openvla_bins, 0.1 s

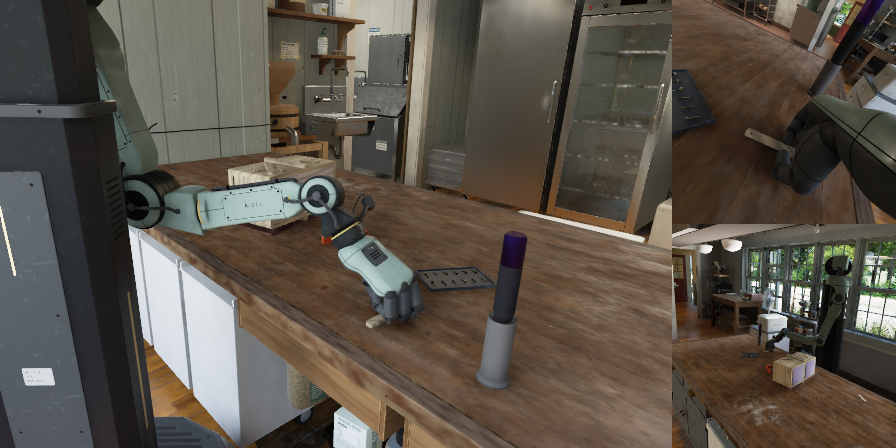R 111 170 836, 17 86 48, 67 26 -70, 3, tips 22 39 128, 25 69 130, 8 52 86, -13 49 77. Base. Camera 425, 2 -95 -32

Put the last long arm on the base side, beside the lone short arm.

128 128 128 128 128 128 0 128 128 128 128 128 128 128 128 127 128 128 128 128 128 128
